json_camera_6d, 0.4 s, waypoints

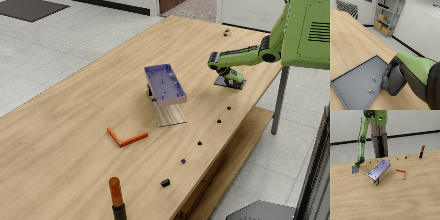R 352 -117 1757, 5 64 77, 100 1 -7, 0, tips 18 38 106, 19 51 107, 6 44 66, -10 42 59. Base. Camera 937, -4 -81 -58
{"arm": {"position": [0.352, -0.117, 1.757], "rotation": [0.050, -0.772, 0.634, 0.998, 0.008, -0.068], "gripper": 0.000, "thumb": [0.018, 0.038, 0.106], "index": [0.019, 0.051, 0.107], "middle": [0.006, 0.044, 0.066], "ring": [-0.010, 0.042, 0.059]}, "base": [0.000, 0.000, 0.000]}

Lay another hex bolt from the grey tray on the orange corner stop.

{"arm": {"position": [0.353, -0.118, 1.757], "rotation": [0.043, -0.773, 0.633, 0.998, 0.001, -0.067], "gripper": 0.000, "thumb": [0.018, 0.041, 0.105], "index": [0.020, 0.048, 0.106], "middle": [0.006, 0.044, 0.066], "ring": [-0.010, 0.041, 0.059]}, "base": [0.000, 0.000, 0.000]}
